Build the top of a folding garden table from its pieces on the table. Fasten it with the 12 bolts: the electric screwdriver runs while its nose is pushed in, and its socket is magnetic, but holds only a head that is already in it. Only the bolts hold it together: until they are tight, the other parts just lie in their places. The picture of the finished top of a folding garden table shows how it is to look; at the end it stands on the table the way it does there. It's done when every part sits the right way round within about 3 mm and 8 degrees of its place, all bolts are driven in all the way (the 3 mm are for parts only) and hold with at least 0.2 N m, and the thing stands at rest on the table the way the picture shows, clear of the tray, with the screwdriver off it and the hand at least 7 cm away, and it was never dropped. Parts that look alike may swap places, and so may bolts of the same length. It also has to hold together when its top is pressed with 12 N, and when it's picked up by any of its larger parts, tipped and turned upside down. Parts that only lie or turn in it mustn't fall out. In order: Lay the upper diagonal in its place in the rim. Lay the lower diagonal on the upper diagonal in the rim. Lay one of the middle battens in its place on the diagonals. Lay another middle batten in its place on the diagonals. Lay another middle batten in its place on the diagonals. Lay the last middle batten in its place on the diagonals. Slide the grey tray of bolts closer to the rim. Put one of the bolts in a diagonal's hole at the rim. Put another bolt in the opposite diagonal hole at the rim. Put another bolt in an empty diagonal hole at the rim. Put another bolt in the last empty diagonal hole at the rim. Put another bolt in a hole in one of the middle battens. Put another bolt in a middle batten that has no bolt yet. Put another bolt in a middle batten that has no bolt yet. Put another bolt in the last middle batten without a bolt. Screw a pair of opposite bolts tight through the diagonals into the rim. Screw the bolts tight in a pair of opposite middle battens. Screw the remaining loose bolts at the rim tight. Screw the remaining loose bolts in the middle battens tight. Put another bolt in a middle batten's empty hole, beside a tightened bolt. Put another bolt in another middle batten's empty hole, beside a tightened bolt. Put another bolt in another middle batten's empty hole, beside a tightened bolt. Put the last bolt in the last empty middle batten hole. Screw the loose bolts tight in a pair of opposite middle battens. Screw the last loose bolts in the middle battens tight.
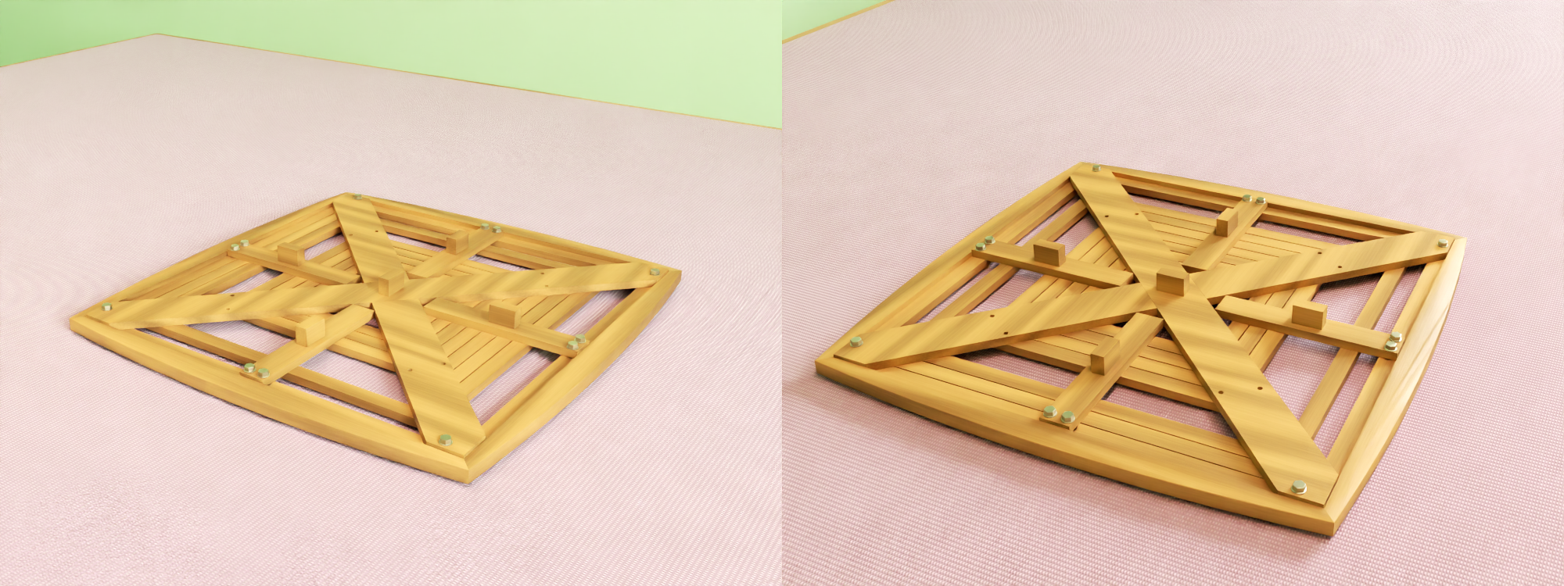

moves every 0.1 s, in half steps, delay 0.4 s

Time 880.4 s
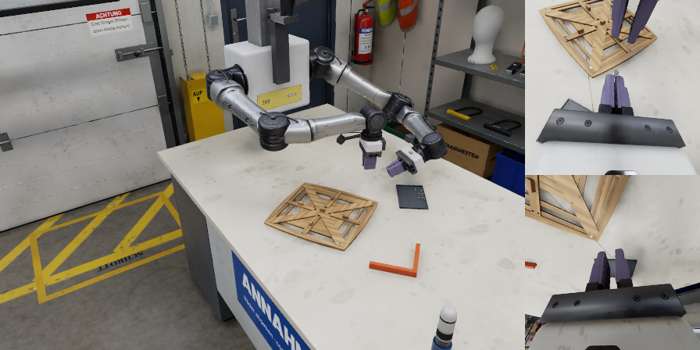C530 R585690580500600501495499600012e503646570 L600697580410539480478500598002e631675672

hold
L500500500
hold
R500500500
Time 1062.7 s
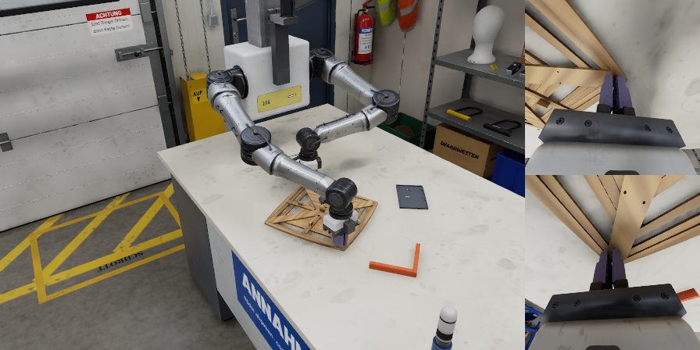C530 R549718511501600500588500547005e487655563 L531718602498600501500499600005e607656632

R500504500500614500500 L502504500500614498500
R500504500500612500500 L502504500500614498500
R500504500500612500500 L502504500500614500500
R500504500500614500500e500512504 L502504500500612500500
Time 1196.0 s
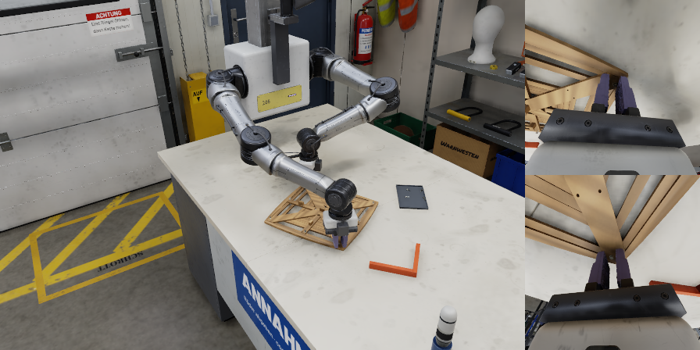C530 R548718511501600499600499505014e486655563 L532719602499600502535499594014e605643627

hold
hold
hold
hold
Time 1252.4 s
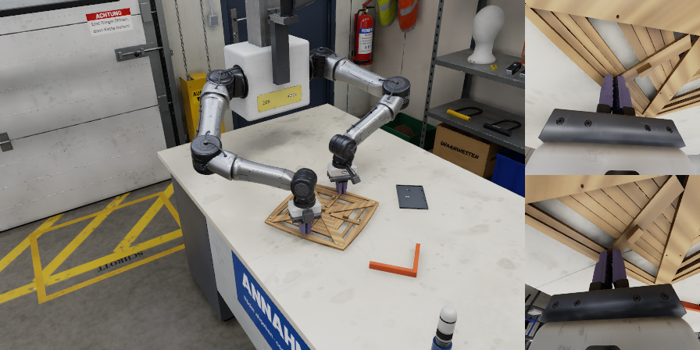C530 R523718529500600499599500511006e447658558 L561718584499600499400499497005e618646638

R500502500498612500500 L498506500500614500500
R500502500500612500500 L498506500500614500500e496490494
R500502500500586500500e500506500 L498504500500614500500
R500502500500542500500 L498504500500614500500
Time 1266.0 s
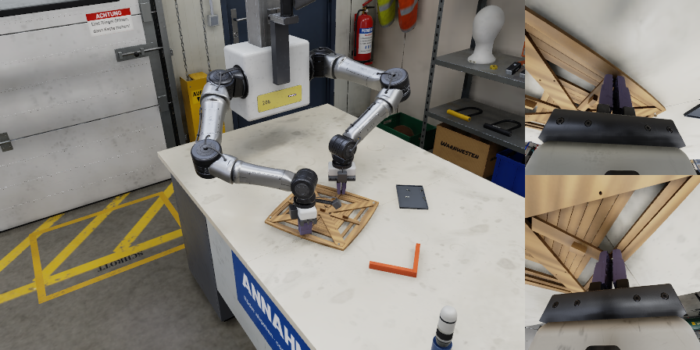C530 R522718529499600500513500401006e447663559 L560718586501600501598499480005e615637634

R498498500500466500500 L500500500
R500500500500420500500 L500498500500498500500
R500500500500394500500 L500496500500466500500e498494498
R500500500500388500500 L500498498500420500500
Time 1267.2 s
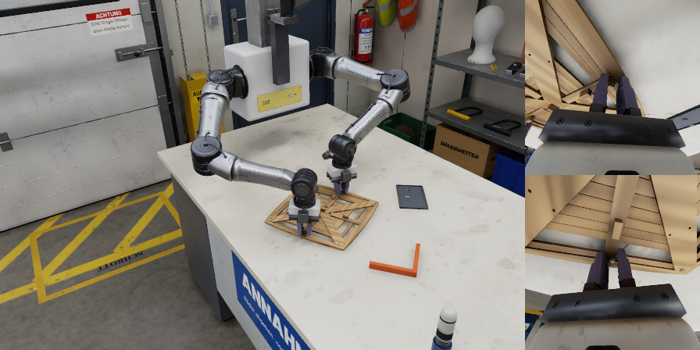C530 R523718528500600499599500489017e447659558 L559718585501600501593499536017e616638635

R498500500500388500500 L500500500500388500500
R500498498500386500500 L500500500500388500500
R500500500500386500500 L500502500500388500500e502508504
R500500500500388500500 L500502500500386500500
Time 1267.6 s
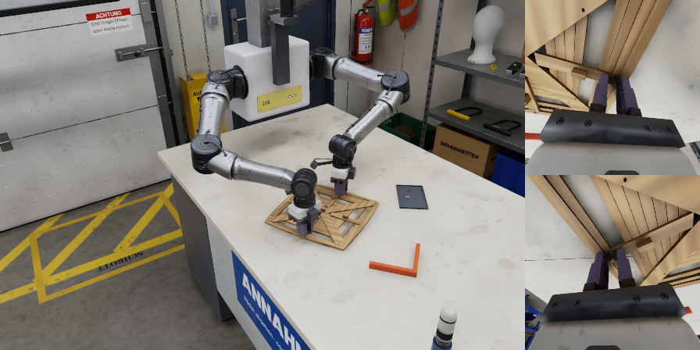C530 R524718529501600499573500568017e447657557 L560718584499600501533499594017e616639635

R500502500500388500500 L500500500500388500500
R500502500500388500500 L500500500500388500500e502510504
R500498502500388500500 L498500500500388500500
R500498500500388500500 L500500500500388500500e502508502
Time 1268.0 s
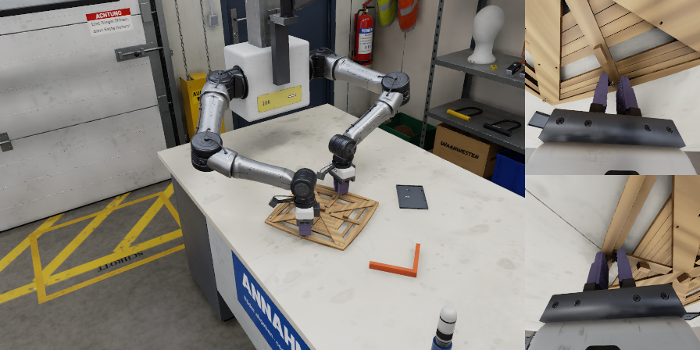C530 R524718530501600500496500600017e448654557 L560718584499600500450499587017e617641636

R500500500500386500500 L500500500500386500500
R500500500500388502500 L500500500500388500500
R500500500500388502500 L500500502500388500500e502510504
R500500500500388500500 L502500500500388500500
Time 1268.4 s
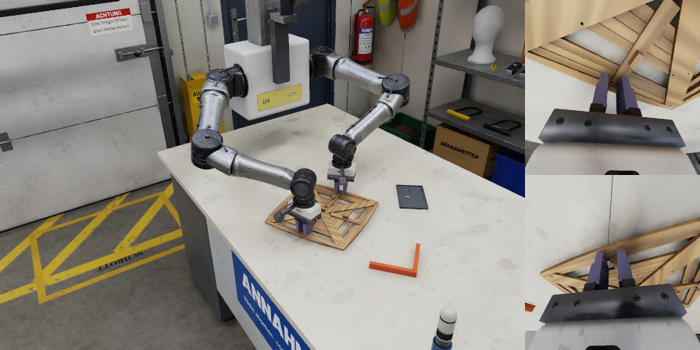C530 R523718530501600501422500563017e448652556 L561718584499600499402499519017e617644637

R502500500500388500500 L502500500500388500500
R500500500500390500500 L500500500500388500500e502512504
R500500500500420500500 L500500500500386500500
R500500500500466500500 L500500500500388500500
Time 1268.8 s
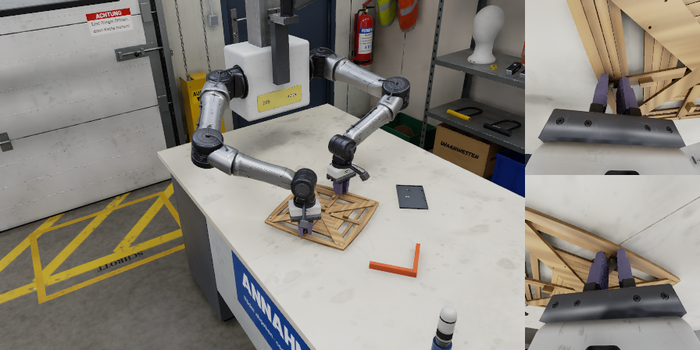C530 R522718530499600501402499481017e448651556 L561718585500600499422500438017e617646637

L500500500500422500500
R500500500 L500500500500468500500
Le498494498
hold
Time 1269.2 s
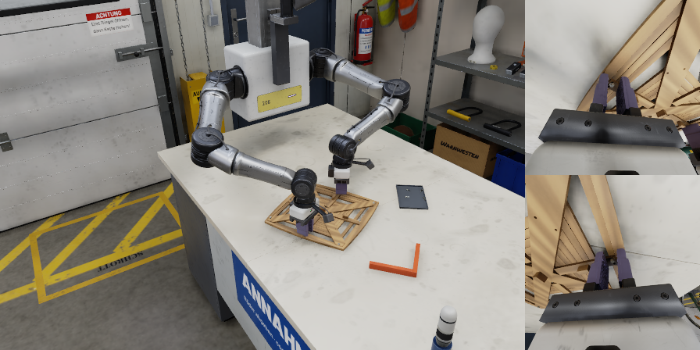C530 R522718530499600500443500418017e448650556 L561718586501600500507500400017e618651639

hold
hold
hold
hold
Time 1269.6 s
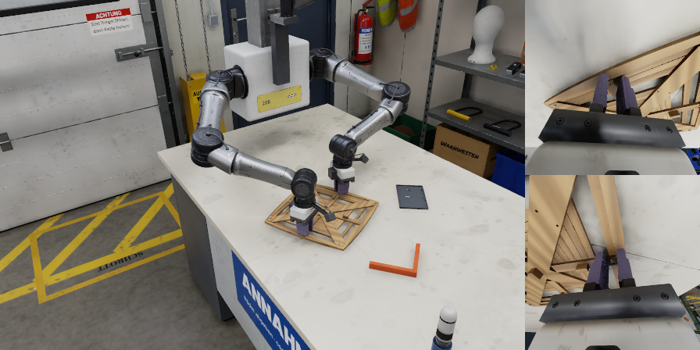C530 R522718530499600501444500417017e449650556 L561718586501600500531500405017e618651639

hold
hold
hold
hold
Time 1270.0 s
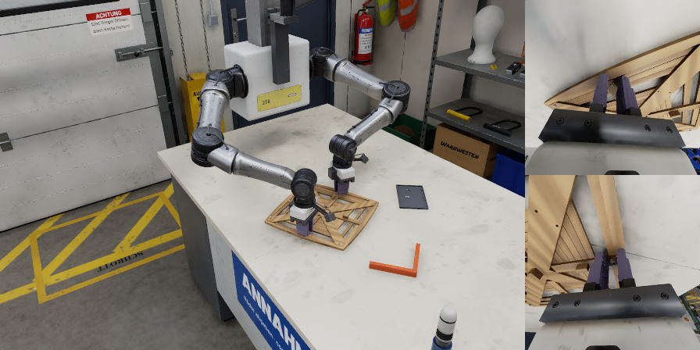C530 R522718530499600500444500417017e449650556 L561718586501600500531500405017e618651639

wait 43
L498502500
L498504500
R500502500500500500489 L498504500498500498489
hold
L500500500500500500500
hold
hold
hold
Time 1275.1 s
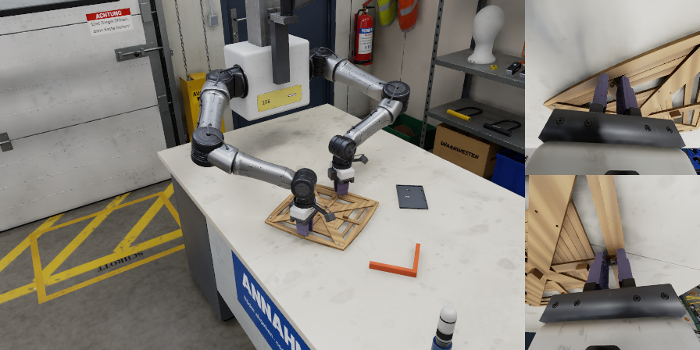C530 R522718529499600500444500417017e449650556 L561718586502600499531499405017e618651639

hold
hold
hold
hold
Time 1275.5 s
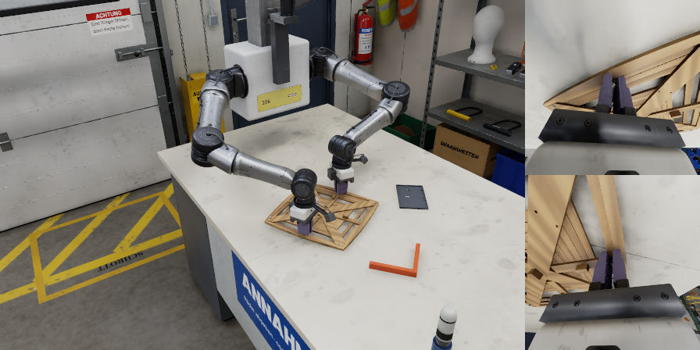C530 R522718530499600500444500417006e449650556 L561718586502600499531499405006e618651639

R500500500500526500500 L500500500500526500500
R500500500500570500500 L500502500500572500500
R500502500500602500500 L500502500500602500500e500484496
R500502500502612500500 L500502500500610500500
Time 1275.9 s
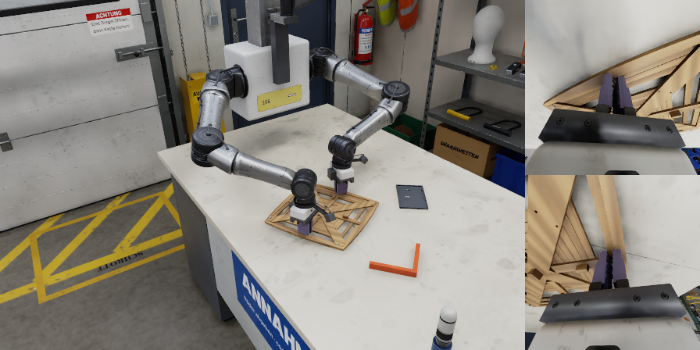C530 R522718530499600500444500417006e449650556 L561718586502600499531499405006e618651639

R500502500502614500500 L500502500500612500500
R500502500500612500500 L500502498500614500500e498484494
R500502500500612500500 L500502498500614500500
R500502500500612500500 L500502498500612500500
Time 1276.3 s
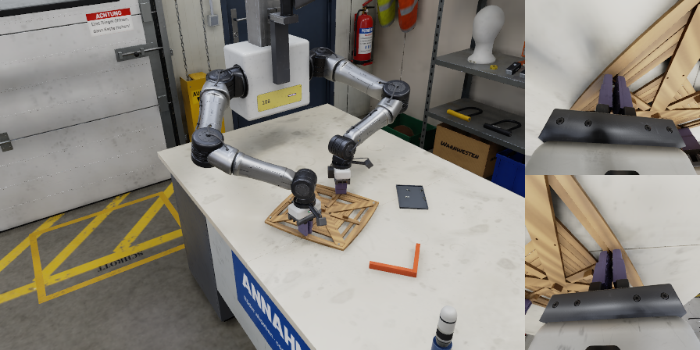C530 R522718530499600501413500451006e449651556 L561718586501600499485499401006e618649638

R500502500500614500500e498502500 L500502498498612500500e498486494
R500502500500614500500 L500502498498614500500
R500502500500612500500 L500500498500612500500
R500502500500612500500 L500500498500612500500e496488494
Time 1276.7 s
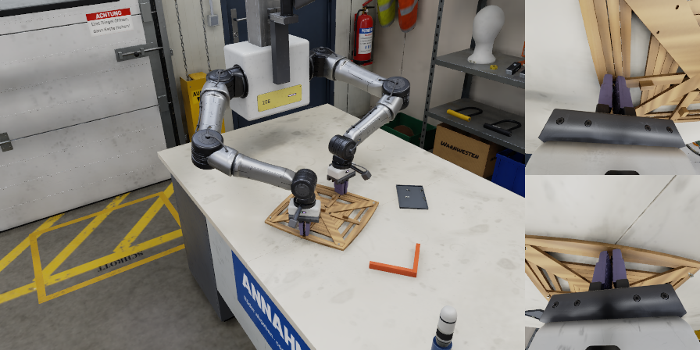C530 R523718530500600502406500534006e448653556 L561719585500600499415499447006e617646637

R500502500500612500500 L498500498498612500500
R500502500500612500500 L498500498498612500500
R500502500498612500500 L498500498500614500500e496490494
R500502500498612500500e500506502 L498500498500614500500
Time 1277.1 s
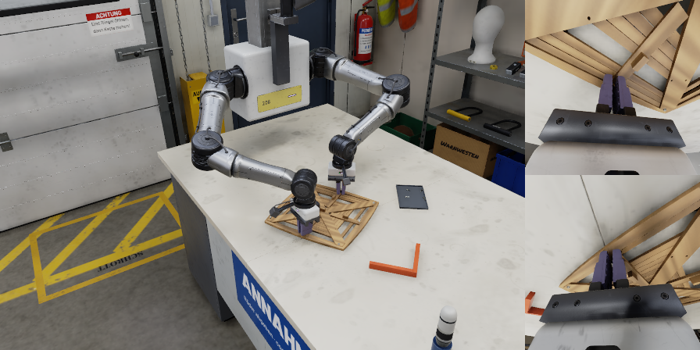C530 R524718530501600501465499594006e448654557 L561719584498600500404499529006e617644637

R500502500500612498500 L498500498498612500500
R500502500500612498500 L498500498500612500500
R500500500500614500500 L498500500500614500500
R500500500500612500500 L500500500500612502500e498490498
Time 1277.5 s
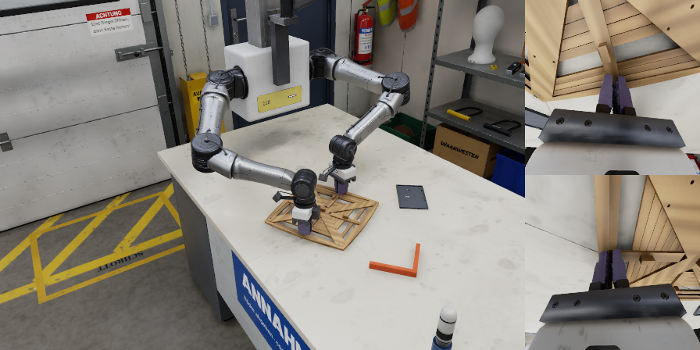C530 R524718529501600500548500588006e447656557 L560719584499600501460498591006e617641636

R500500500500612500500 L500500500500612502500
R500502500500614500500 L500500500500612500500
R500500500500614500500 L500500500500612500500e498492496
R500500500500612500500 L500500500500612500500
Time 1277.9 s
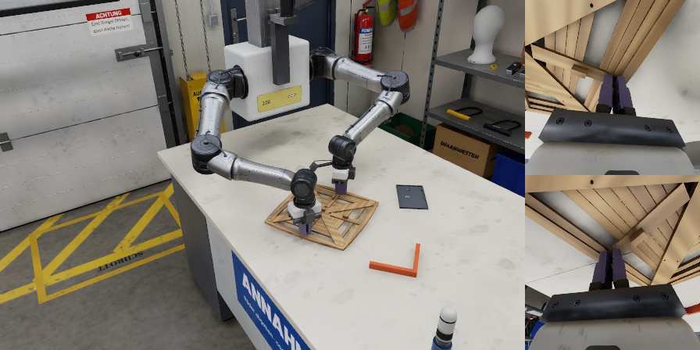C530 R523718529500600499598500521006e447658558 L559719585500600502543498590006e616640635

R500500500500612500500e500508504 L500500500500612500500e498492498
R500500498500612500500 L500500500500614500500
R500500498500586500500 L500500500500588500500
R500500500500542500500 L502502500500542500500
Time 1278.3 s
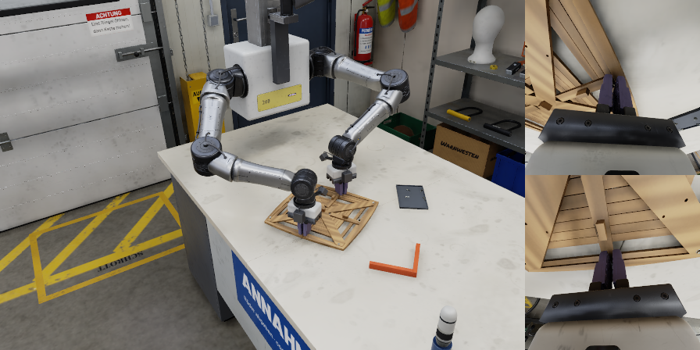C530 R523718528500600499580500440006e447661558 L559719585501600502596499527006e615638634

R500500500500510500511 L502500500500510500511
hold
L502498500
hold
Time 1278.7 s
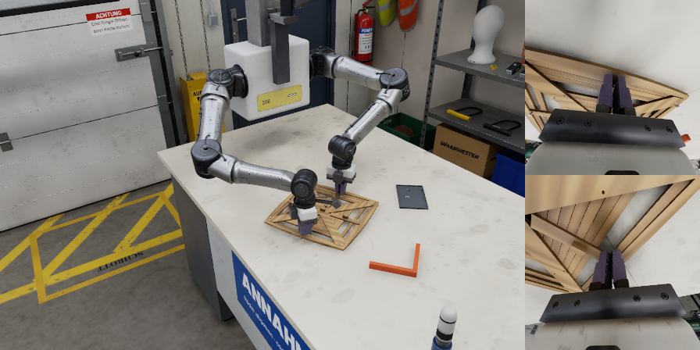C530 R522718529499600500511500401006e447663559 L560719586502600501585499448006e615637634

R500498500500474500500 L500498500500474500500
R500498500500430500500 L498500500500428500500e500498500
R500500500500398500500 L498500500500398500500
R500500500500388500500 L500500500500390500500
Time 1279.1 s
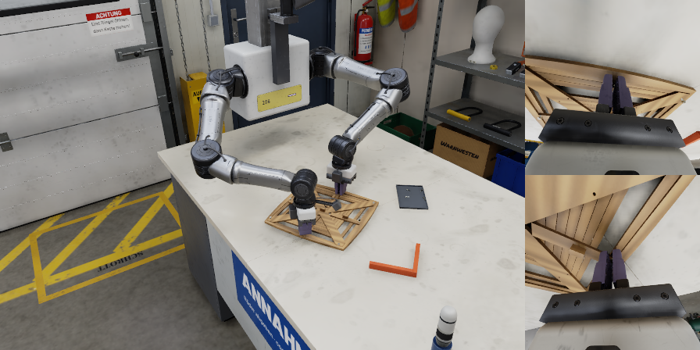C530 R522719529499600500510500401013e447663559 L560719586502600501585499447013e615637634

R500500500500388500500 L500500502500388500500e502504502
R500500500500388500500 L500500502500388500500
R500500500500386500500 L500500500500386500500
R500500500500388500500 L500500500500388500500e500506500
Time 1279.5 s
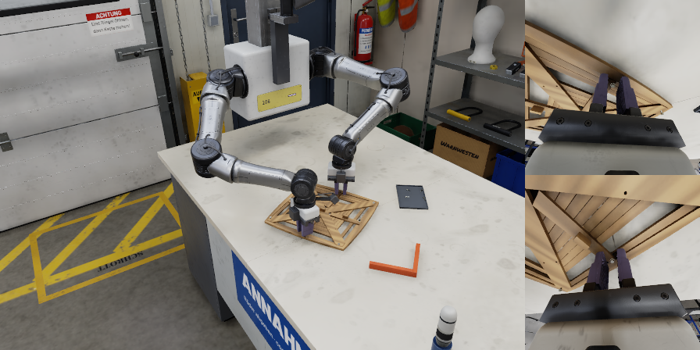C530 R522718528499600500553500415017e447661559 L560718586501600501600499490017e615637634

R500500500500388500500 L500500500500388500500
R500500500500388500500 L500500500500388500500
R500500500500388500500 L500500500500386500500e500506502
R500500500500388498500 L500500500500388500500
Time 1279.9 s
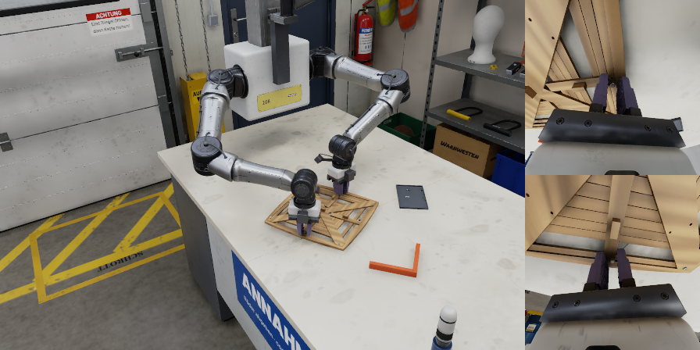C530 R523718528500600499599500485017e447659558 L559718585500600502572499569017e616639635

R500498500500386498500 L500502498500388500500
R500502500500388500500 L500502500502388500500e502510502
R500500500500388500500 L500500500500388500500
R500500500500388500500 L500500500500388500500e502508502
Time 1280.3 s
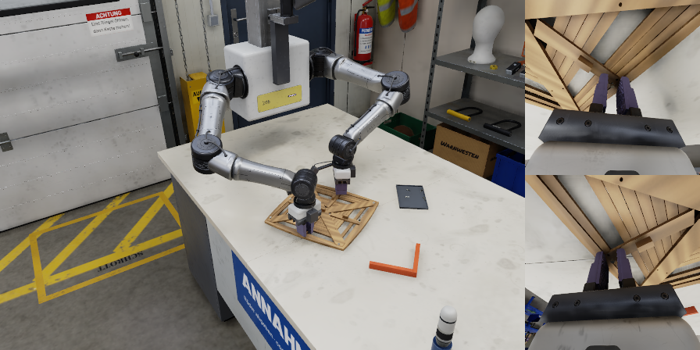C530 R524718529500600500576500565017e448657558 L560718584499600501495499600017e616640636

R500498500500388500500 L500500500500386500500
R500500500500388500500e504486496 L500500500500388500500
R500500500500386500500 L500500500500388500500
R500500500500388500500 L500500500500388500500e502508502
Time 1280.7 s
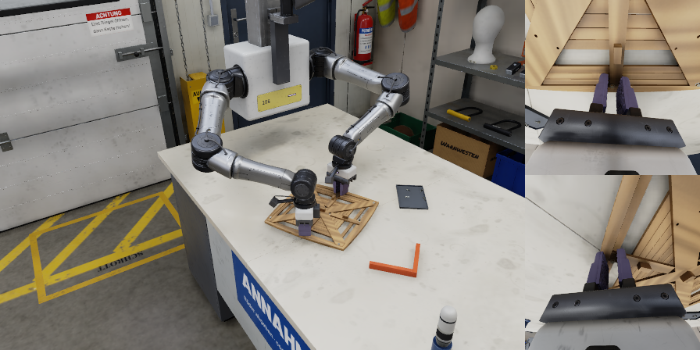C530 R524719530501600501500499600017e448655557 L560719584499600500421499562017e617642636

R500500500500388500500 L500500500500388500500
R500500500500388500500 L500498500500388500500
R500498500500388500500 L500500500500388500500e502510506
R500500500500388500500 L500502500500386500500
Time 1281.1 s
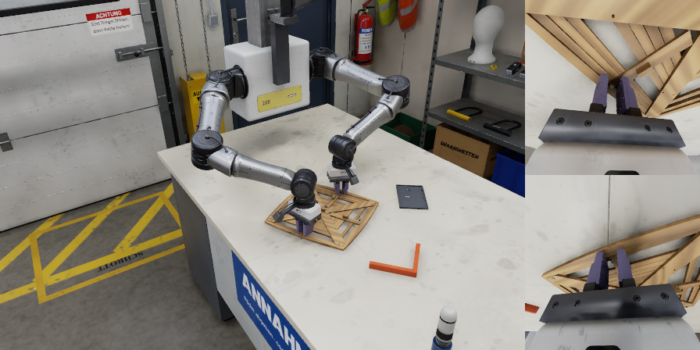C530 R523718530501600501424500565017e448653556 L561718584499600499402499480017e617645637

R500500500500388500500 L500500500498388500500
R500502500500388500500 L500500502500388500500e502514506
R500500500500412500500 L500500500500412500500
R500500500500458500500 L500500498500458500500
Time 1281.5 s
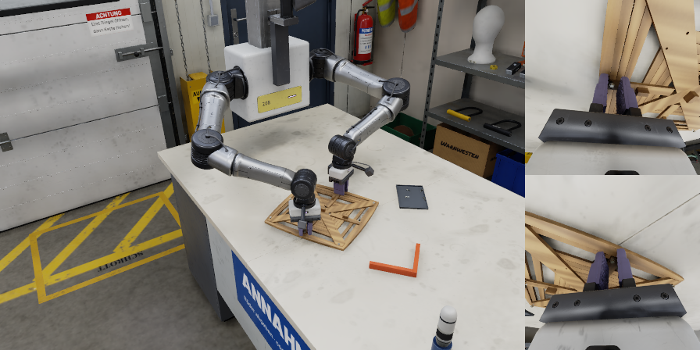C530 R522718530500600501401500485017e448652556 L561718585501600499451499413017e617647638

hold
hold
hold
hold
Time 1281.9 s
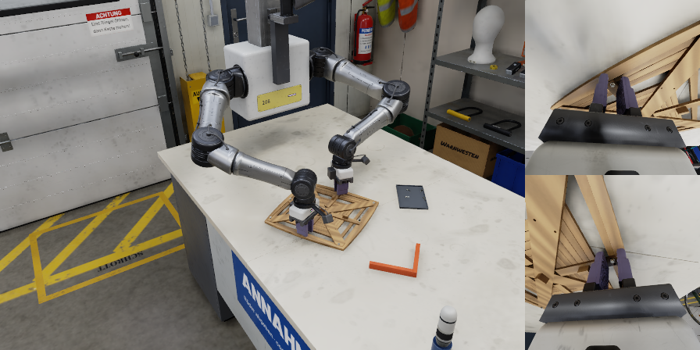C530 R522718530499600501440500420017e449650556 L561718586502600499527499404017e618650639

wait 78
R500500500500500500489 L498500500500502500489
hold
hold
hold
hold
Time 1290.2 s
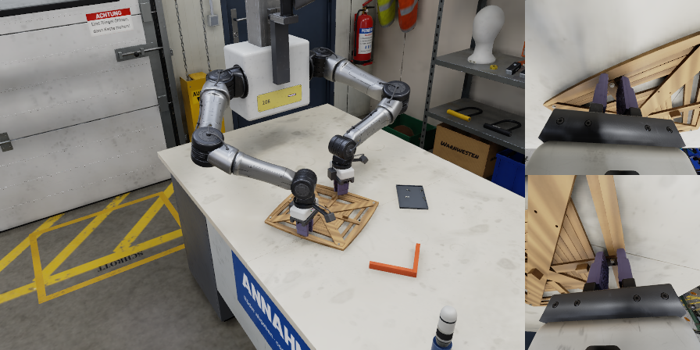C530 R522718530499600501443500418017e449650556 L561718586502600500531499405017e618651639

hold
hold
hold
hold
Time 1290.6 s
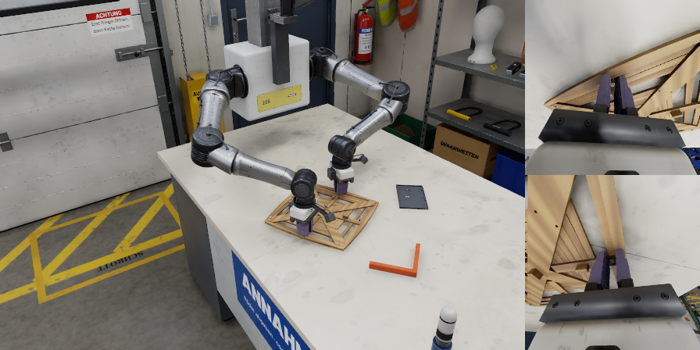C530 R522718530499600501443500418009e449650556 L561718586502600500530499405007e618651639

hold
R500500498500526500500 L502502500500526500500
R500502500500572500500 L502502500500570500500e500488498
R500502500500602502500 L502502500500602500500
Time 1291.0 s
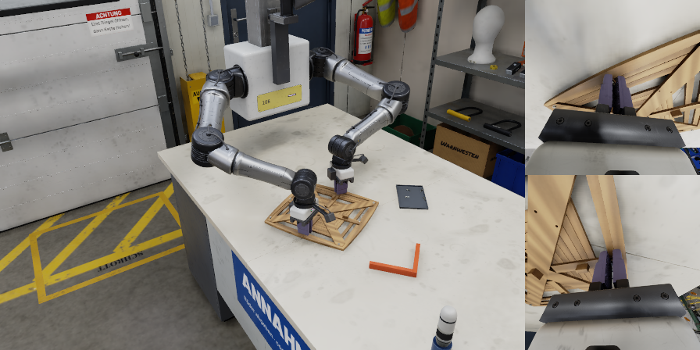C530 R522718530499600501443500418006e449650556 L561718586502600500530499405006e618651639

R500502498500612502500 L502502500500612500500
R500502498500612500500 L502502500500612500500e500486494
R500502498498612500500e496506500 L502502500500614500500
R500502498498614500500 L502502498500614500500
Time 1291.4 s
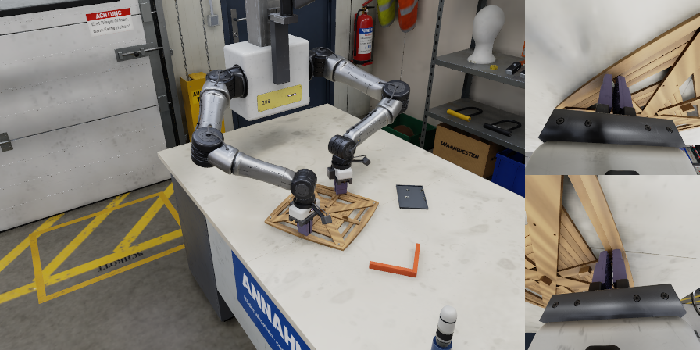C530 R522718530500600501425501434006e449650556 L561718586501600499506499400006e618650639

R500502498500612500500 L500502498500612500500
R500502500500612500500 L500502498500612500500e496486494
R500502500500614500500 L500502498500614500500
R500502500500614500500 L500502498498614500500
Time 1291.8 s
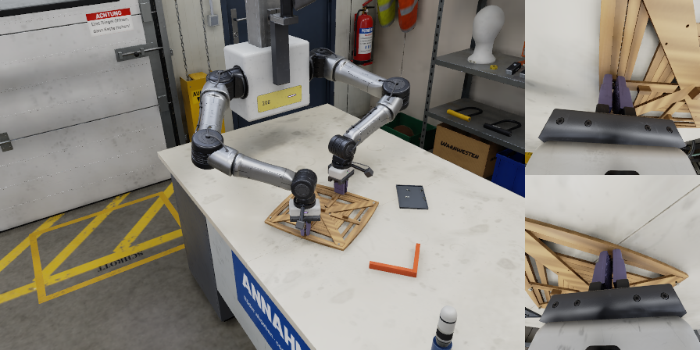C530 R523718530500600502401500514006e448652556 L561718585500600499428499430006e618646638

R500502500500612500500 L500502498498612500500e496488494
R500502500498612500500 L500502498500612500500
R500502500498612500500 L498502498500612500500
R500502500500612498500 L498502498500612500500e496490496
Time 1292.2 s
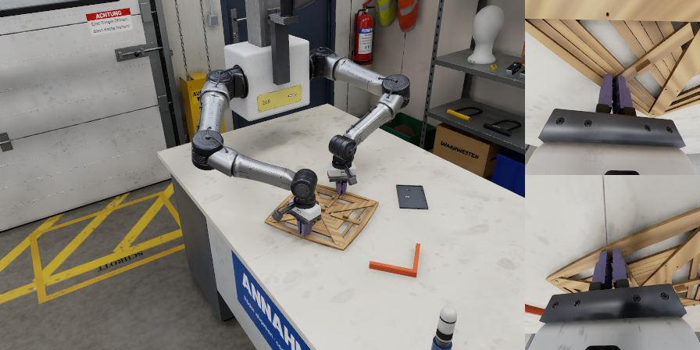C530 R523718530501600501446499584006e448653556 L561719584499600500400499509006e617644637

R500502500500612498500 L498502500498612500500
R500502500500612500500 L498502500498612500500
R500502500500614500500 L498502500500614500500e496490494
R500500500500614500500e500508500 L498502500500614500500
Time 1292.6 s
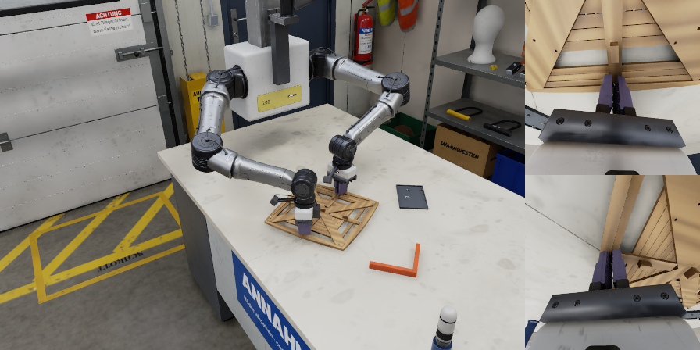C530 R524718529501600500528500596006e448656557 L560719584499600501441498581006e617642636

R500500500500612500500 L498502500500612500500
R502500500500612500500 L498502500500612500500
R500502500500612500500 L500502500500612500500e498494498
R500500500500612500500 L500502500500614500500
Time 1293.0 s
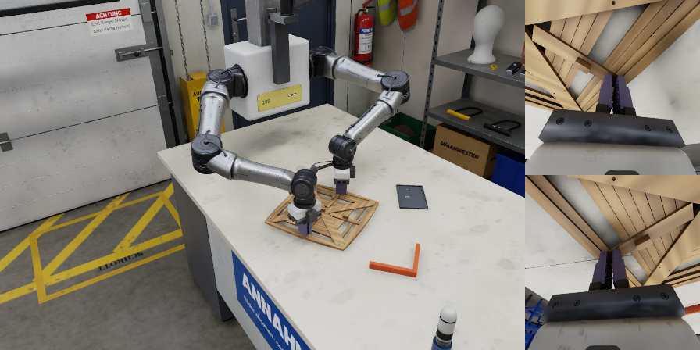C530 R524718529501600499591500541006e447658558 L560719584500600501523499597006e616639635

R500500500500612500500 L500502500500614500500
R500500500500612500500 L500502500500612500500e498494498
R500500500500612500500 L500502500500612500500
R500500500500588500500 L500502500500586500500
